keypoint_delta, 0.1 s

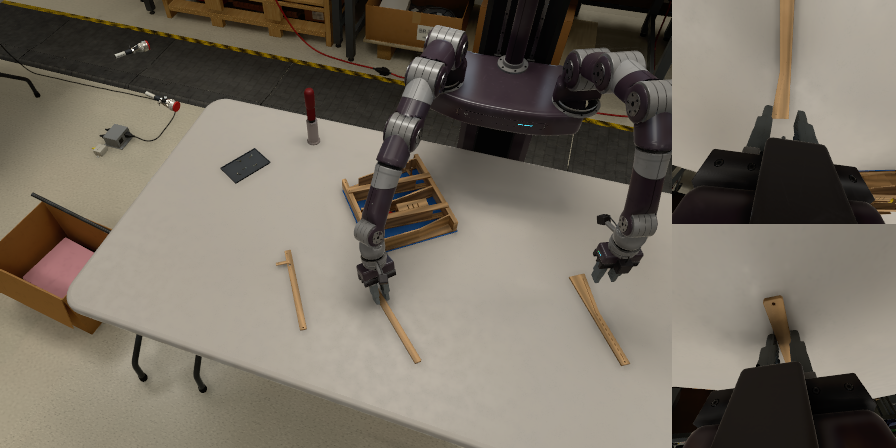R 73 1356 806, 14 94 -31, 91 0 42, 20. L 651 1237 784, 0 100 1, -100 0 -6, 33. Base. Camera 1372, -3 78 62, 100 4 0

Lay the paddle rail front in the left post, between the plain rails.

R500501500505500502497500498 L500500500 B500500500
